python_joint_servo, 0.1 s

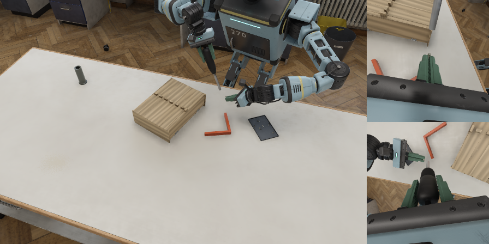R joints 134 24 -82 89 113 -81 41, 515 -13 330, 0 42 -91, 45 -81 -38, 36. L joints 107 52 -90 102 128 -45 115, 510 109 132, 0 -81 -58, -100 3 -3, 2. Torso joints 376. Base. Camera 1453 501 1107, -54 -38 -75, -56 83 -2
right.servo_j([2.345, 0.424, -1.424, 1.551, 1.975, -1.419, 0.717])
right.gripper.move(0.036)
left.servo_j([1.876, 0.899, -1.575, 1.772, 2.226, -0.794, 2.014])
left.gripper.move(0.002)
torso.move(0.376)
base.move(0.000, 0.000, 0.000)

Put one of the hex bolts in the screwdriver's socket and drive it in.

right.servo_j([2.321, 0.420, -1.430, 1.560, 1.956, -1.396, 0.722])
right.gripper.move(0.000)
left.servo_j([1.870, 0.897, -1.572, 1.772, 2.237, -0.783, 2.032])
left.gripper.move(0.000)
